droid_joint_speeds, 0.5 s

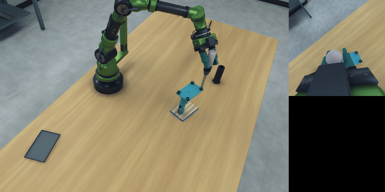R joints 5 16 34 87 -67 71 54, 507 87 1071, 57 -31 -76, -50 -87 -3, 37. Camera 613 -773 1724, -30 61 -74, 87 48 4

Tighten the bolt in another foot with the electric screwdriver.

[0.00, 0.00, 0.00, 0.00, 0.00, 0.00, 0.01, 0.71]
